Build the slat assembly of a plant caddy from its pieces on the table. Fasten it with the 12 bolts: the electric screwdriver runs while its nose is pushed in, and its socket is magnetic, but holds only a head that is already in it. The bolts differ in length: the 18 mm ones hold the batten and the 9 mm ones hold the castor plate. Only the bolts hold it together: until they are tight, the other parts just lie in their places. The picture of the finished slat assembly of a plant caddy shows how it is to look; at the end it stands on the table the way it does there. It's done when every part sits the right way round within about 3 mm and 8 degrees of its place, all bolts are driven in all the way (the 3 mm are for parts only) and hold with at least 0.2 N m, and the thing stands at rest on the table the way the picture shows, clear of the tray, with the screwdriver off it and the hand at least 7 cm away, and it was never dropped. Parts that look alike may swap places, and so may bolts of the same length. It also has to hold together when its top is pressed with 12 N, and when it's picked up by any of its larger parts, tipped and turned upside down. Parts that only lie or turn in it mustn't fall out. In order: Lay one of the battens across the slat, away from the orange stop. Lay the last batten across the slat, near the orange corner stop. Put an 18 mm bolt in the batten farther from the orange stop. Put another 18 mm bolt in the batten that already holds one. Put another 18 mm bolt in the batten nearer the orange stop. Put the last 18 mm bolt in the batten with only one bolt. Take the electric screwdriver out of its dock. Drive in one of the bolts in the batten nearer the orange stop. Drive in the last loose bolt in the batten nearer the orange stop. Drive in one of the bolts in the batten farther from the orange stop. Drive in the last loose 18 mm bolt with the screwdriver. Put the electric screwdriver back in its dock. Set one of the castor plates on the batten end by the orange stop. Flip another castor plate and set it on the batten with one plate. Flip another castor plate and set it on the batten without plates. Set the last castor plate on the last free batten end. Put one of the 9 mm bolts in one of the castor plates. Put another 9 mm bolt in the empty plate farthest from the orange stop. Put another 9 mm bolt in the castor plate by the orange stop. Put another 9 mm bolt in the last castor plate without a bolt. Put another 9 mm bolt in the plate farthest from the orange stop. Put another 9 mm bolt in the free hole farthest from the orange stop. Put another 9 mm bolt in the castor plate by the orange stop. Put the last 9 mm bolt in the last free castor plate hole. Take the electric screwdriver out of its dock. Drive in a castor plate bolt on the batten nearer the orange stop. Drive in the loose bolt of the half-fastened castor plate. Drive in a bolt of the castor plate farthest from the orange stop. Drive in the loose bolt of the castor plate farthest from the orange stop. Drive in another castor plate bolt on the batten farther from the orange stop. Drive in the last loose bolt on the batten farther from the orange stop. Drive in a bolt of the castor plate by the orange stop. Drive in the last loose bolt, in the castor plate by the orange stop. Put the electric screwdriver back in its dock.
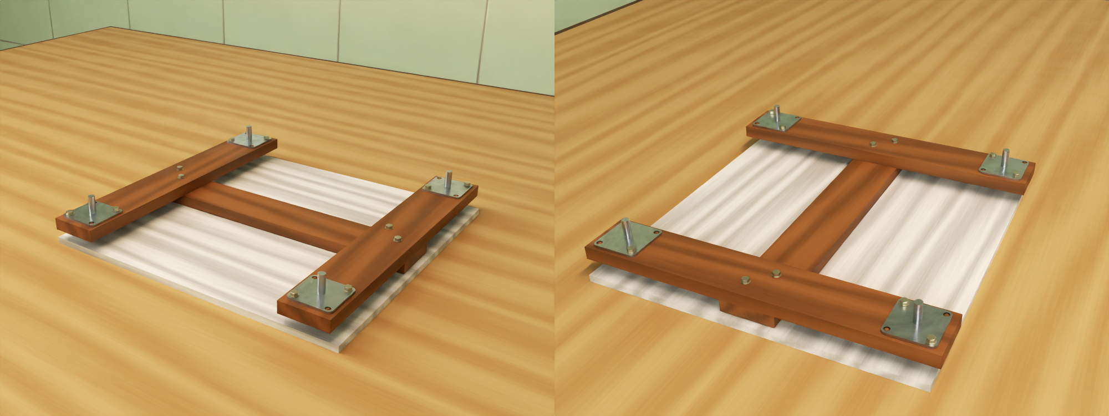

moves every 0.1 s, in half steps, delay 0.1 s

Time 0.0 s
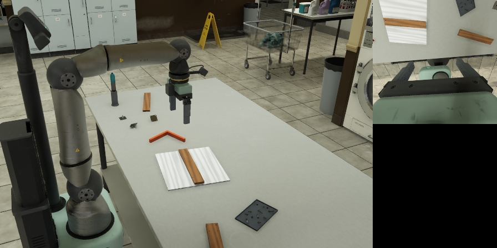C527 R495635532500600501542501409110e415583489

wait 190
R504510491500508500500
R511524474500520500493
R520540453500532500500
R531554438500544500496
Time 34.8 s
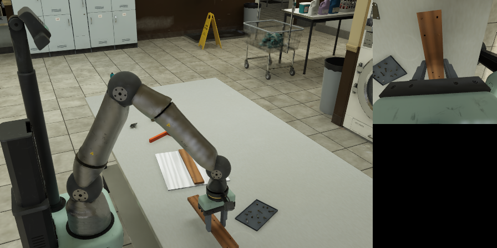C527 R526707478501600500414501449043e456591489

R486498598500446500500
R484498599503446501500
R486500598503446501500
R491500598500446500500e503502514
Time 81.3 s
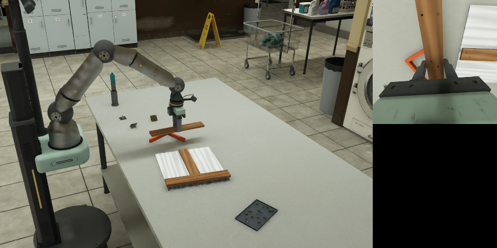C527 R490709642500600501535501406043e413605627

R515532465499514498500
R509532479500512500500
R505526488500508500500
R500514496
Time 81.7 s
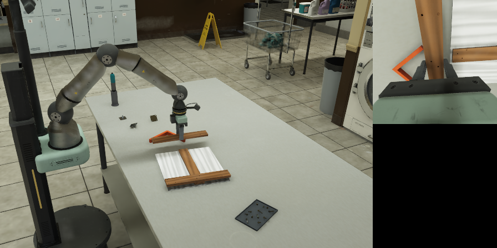C527 R493715636500600501527501404043e416608626

R499506498
hold
hold
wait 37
R505502488
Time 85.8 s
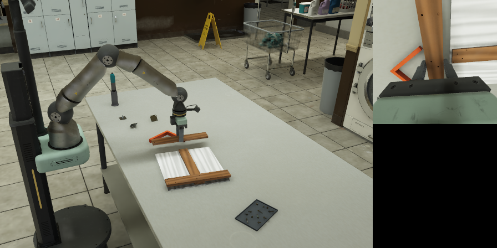C527 R492716636500600501527501404043e417609626

R511504469
R515506456
R516506453
R513510452500502500500
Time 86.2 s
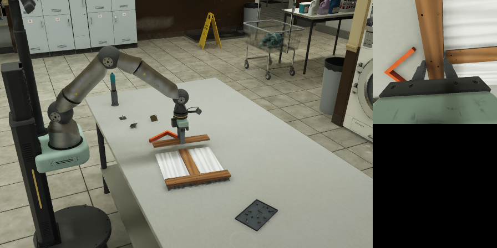C527 R495717630500600501527501404043e418610623

R512510455
R510510463
R507512474
R504512482
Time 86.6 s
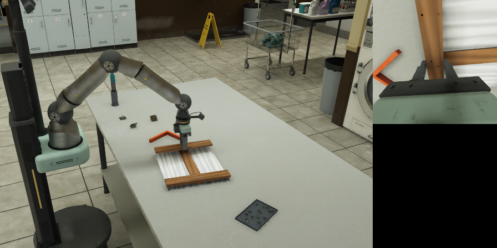C527 R497720620500600501526501403043e421613618

R503508489
R503508496
R500508500
hold
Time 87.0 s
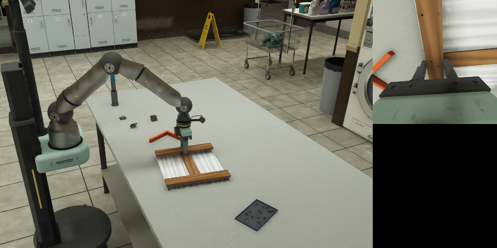C527 R498722618500600501526501403044e421614618

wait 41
R499500503
R499498503
R498498501
R498500501
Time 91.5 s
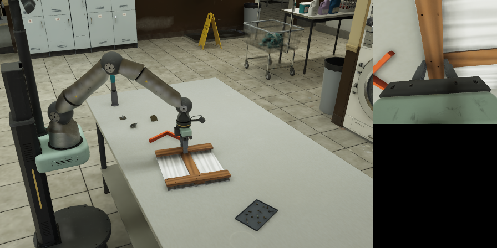C527 R498721618500600501526501403043e421614618

R498502501
R500504500
R500504500
R500504500
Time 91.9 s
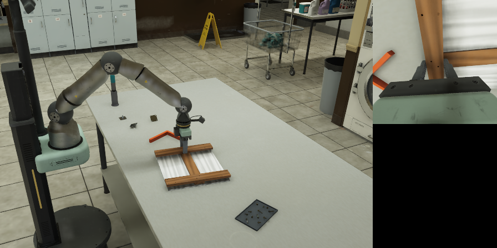C527 R498722618500600501526501403043e421614618

hold
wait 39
R501502502500500500515
hold
R500502500
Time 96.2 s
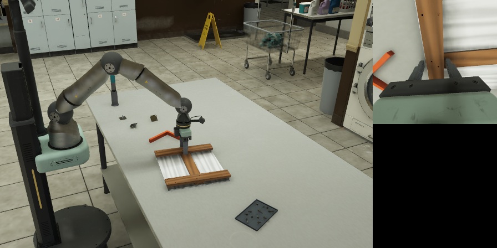C527 R498722618500600501526501403058e422614618

hold
hold
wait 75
R500492500
R501472502501498502500
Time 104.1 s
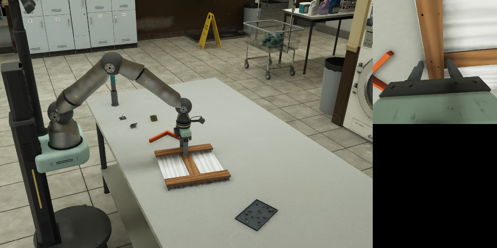C527 R498722618500600501526501403058e421614618

R507450505498494505508
R521432509495482512500
R539436518492470520529
R553466524487458527500
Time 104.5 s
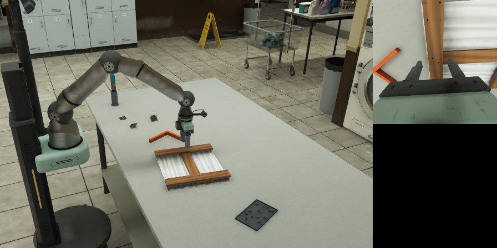C527 R501710620494600498536501407081e423616620

R560496527484452529515
R552506525484458525500
R537504519485468519506
R525504514489478513500
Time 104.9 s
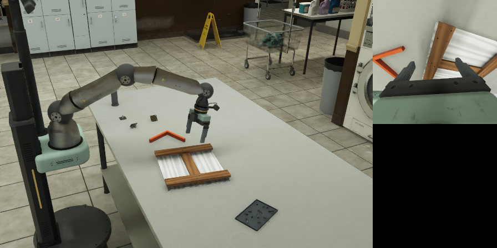C527 R513708625477596482563501423110e438637629

R514504509492488506500
hold
hold
R502502499
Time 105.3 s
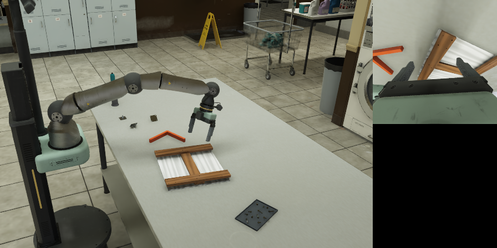C527 R515708627475594476569500428110e440642632

hold
hold
hold
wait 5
B500495500
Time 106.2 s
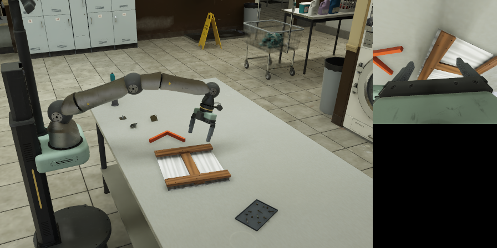C527 R515708627475594476569500428110e440642632

B500487500
B500478500
B500471500
B500463500
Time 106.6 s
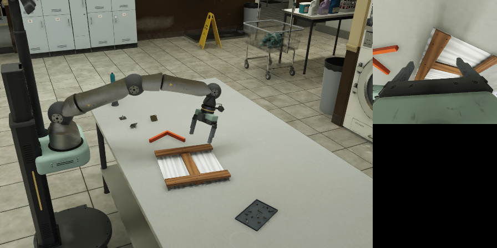C527 R518708620475594476569500428110e444642624

B500456499
B500450499
B501445500
B501441500
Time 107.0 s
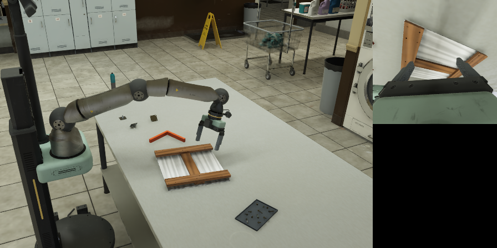C527 R525708604475594476569500428110e450642610

B500437499
B500434499
B501432500
B501432500
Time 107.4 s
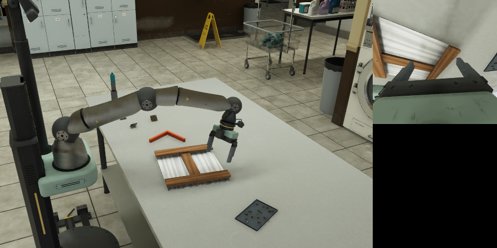C527 R539708575475594476569500427110e466642577

B500433499
B501433499
B501435499
B500439500
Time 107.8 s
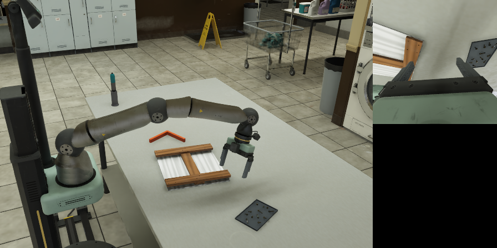C527 R550708550475594476569500427110e475642556

B501444500
B501449500
B500455499
B501461499
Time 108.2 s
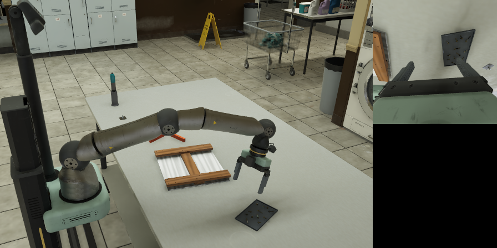C527 R561708527475594476569500427110e486643533

B501469500
B500477500
B500485500
B500493500
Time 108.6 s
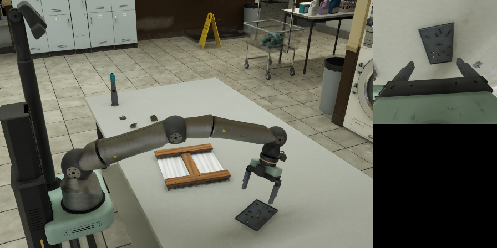C527 R567708514475594477568500427110e492643520

hold
hold
hold
hold
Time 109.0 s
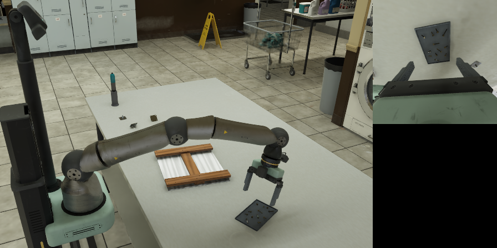C527 R568708512475594476569500427110e493643518

hold
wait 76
R496500497497494504500
R492500493491482509500
R489500488484466513500
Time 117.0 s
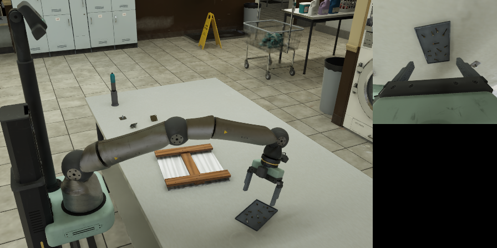C527 R568708512474593475570500428110e493643518

R483500482475452518500
R480498479468444517500
R481498476465442516500
R481498476464444512500
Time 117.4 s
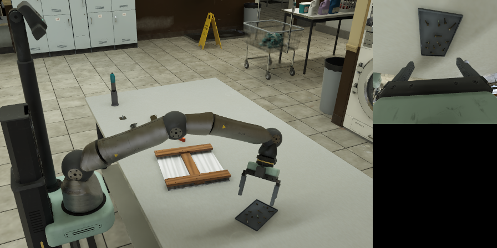C527 R564708507478582447592500461110e489635526

R483502482465446507500
R484510486470452503480
R485524488474460502500
R487538489480470501461
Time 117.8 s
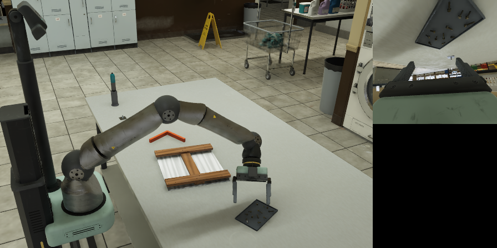C527 R560710503500564423600500499090e483626533

R489546492488482499500
R493542495495490498480
R495532498497496499500
R496520497497498499500
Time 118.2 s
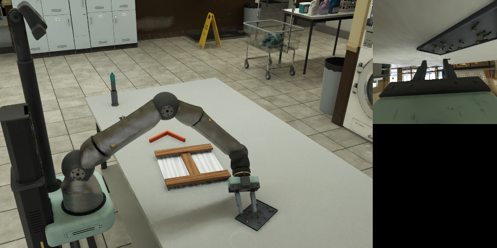C527 R558719502510558419599500513040e483628536

hold
hold
hold
R500500500
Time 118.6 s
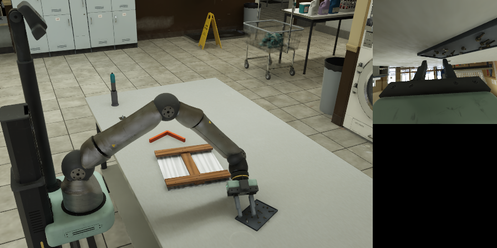C527 R557721502511557419599500513040e483628536

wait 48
R500500500500500500473
hold
hold
hold
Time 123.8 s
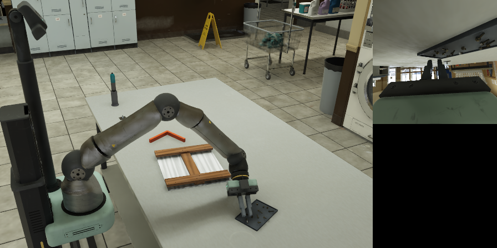C527 R557721502511557419599500513013e483628536

hold
R499504498500504500500
R501506497500508500500
R501508497
R499508498
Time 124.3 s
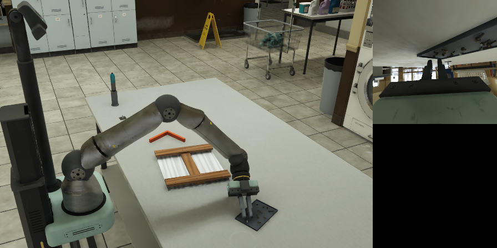C527 R557722501508557418600500510013e484630536

R499506498
R500506500
R500506500
R500508500
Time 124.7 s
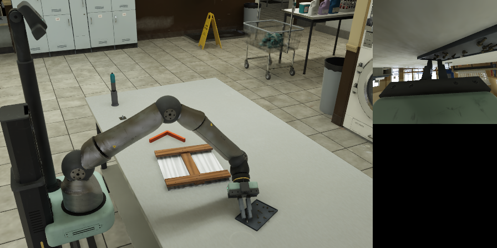C527 R557723501508557418600500510013e485631536

R500506500
R500504500
hold
R500502500
hold
R500500500
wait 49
R500500500500500500487
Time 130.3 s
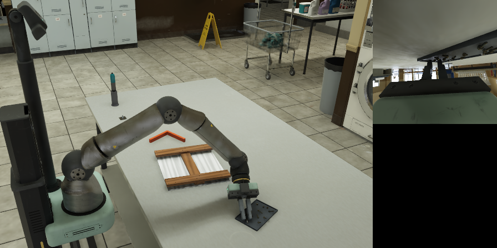C527 R557724501508557418600500510013e485631536

hold
hold
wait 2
R498486501503500501500
R499464503507500501500
